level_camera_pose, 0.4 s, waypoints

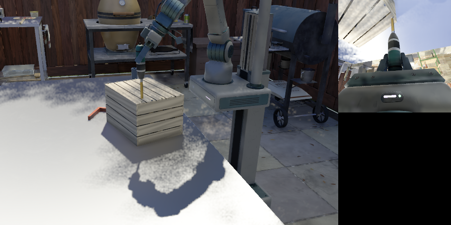R -110 293 1271, -56 83 -4, 7 0 -100, 34. Base. Camera 662, 1 37 93, 100 -2 0
R473573568444583496507500400034 B500500500

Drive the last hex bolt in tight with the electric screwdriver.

R472574568443582495507499400000
